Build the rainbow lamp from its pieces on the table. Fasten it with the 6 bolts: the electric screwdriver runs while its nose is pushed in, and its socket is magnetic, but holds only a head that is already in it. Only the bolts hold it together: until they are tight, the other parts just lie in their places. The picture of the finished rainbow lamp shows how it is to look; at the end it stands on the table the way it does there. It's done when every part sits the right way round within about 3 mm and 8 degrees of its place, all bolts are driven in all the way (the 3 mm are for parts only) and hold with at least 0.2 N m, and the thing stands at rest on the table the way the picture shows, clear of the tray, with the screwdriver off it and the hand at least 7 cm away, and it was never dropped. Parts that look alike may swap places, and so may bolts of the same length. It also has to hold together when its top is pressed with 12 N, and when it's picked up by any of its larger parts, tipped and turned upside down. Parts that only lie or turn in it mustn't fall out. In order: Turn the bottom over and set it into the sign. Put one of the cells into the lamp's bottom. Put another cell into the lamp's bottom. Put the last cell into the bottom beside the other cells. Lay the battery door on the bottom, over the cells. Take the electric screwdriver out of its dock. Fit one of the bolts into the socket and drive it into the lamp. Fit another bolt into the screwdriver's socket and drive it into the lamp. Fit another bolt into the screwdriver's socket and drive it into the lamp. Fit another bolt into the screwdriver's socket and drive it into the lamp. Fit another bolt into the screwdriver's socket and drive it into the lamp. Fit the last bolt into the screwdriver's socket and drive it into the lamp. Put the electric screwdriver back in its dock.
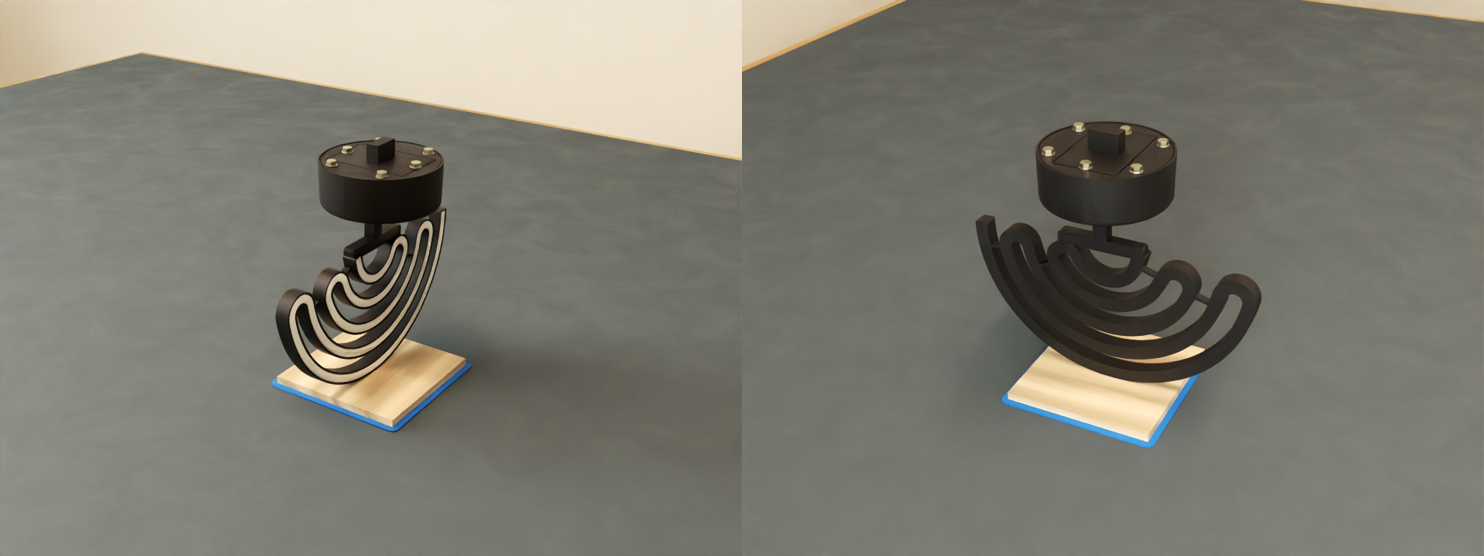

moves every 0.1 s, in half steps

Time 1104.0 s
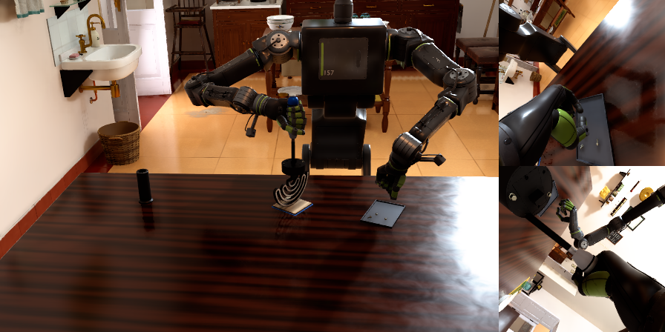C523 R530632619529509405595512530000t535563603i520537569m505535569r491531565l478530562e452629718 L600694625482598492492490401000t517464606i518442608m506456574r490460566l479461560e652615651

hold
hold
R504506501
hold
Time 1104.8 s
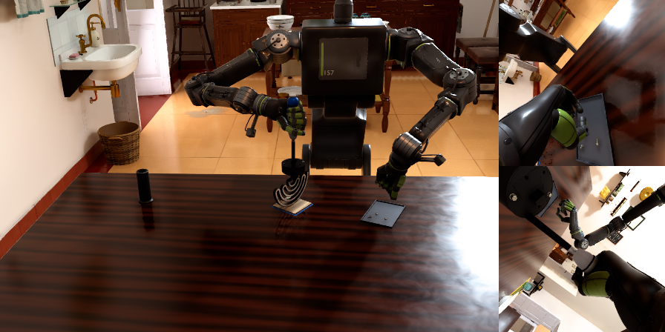C523 R531633618529510405595512530000t535563603i520537569m506535569r491531565l478530562e452629718 L600694625482598492492490401000t517464606i518442608m506456574r490460566l479461560e652615651

Rl501510486
R503506502i501507487
hold
R504504501
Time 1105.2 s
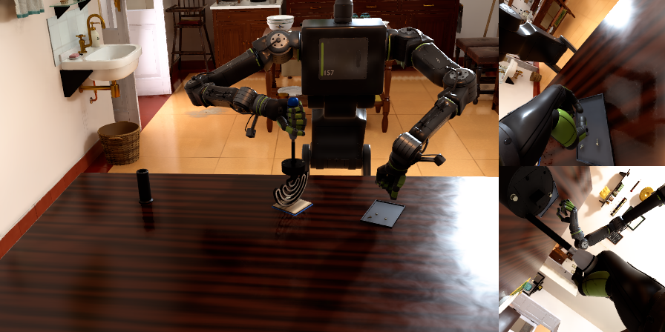C523 R531633618529510405595512530000t535563603i520537569m506535569r491531565l479530562e452629718 L600694626482598492492490401000t517464606i518442608m506456574r490460566l479461560e652615651

Rm500509487
hold
R503504502
R503506502m499510487l500509486
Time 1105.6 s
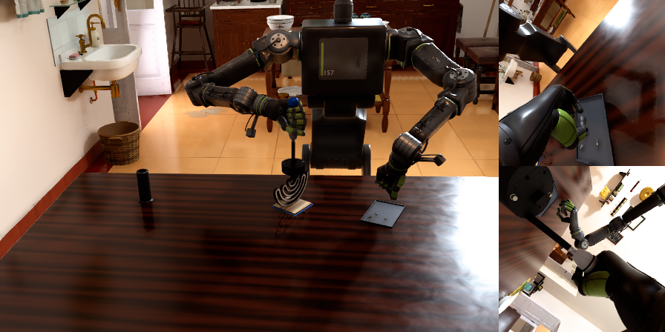C523 R531633618529510405595512530000t535563603i520537569m506535569r491531565l479530562e452629718 L600694625482598492492490401000t517464606i518442608m506456574r490460566l479461560e652615651

hold
hold
hold
hold
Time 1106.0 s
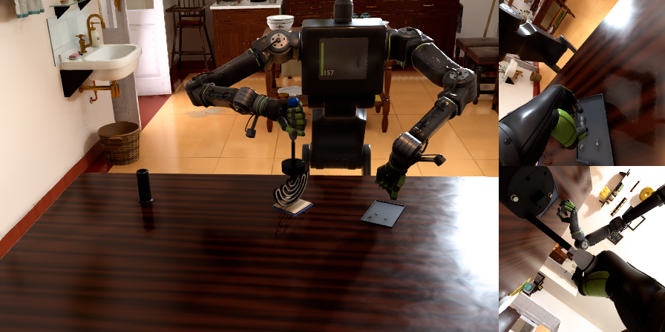C523 R531633618529510405595512530000t535563603i520537569m505535569r491531565l478530562e452629718 L600694625482598492492490401000t517464606i518442608m506456574r490460566l479461560e652615651

hold
hold
hold
Ri500507486
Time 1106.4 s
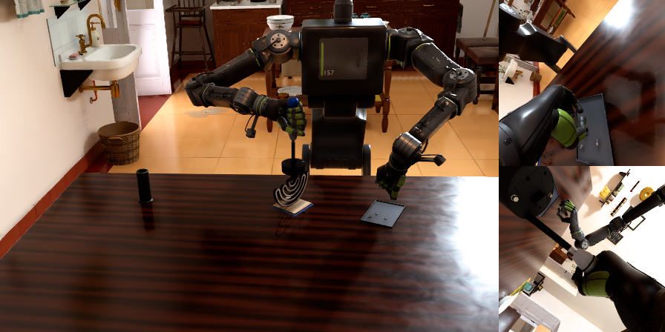C523 R531633618529510405595512530000t535563603i520537569m505535569r491531565l478530562e452630718 L600694625482598492492490401000t517464606i518442608m506456574r490460566l479461560e652615651

Rm500509487
hold
hold
R503506502
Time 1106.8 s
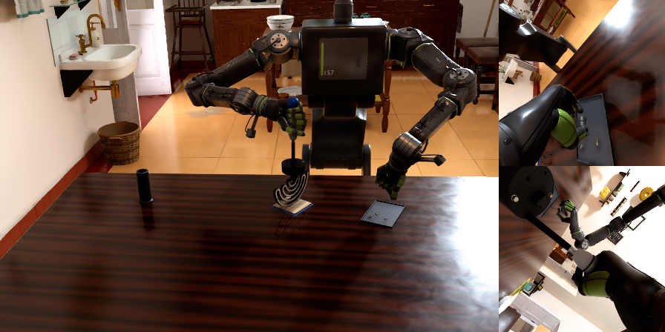C523 R531633618529510405595512530000t535564603i519537569m505535569r491531565l478530562e452630718 L600694625482598492492490401000t517464606i518442608m506456574r490460566l479461560e652615651

Ri501507486
hold
hold
Rr499511491
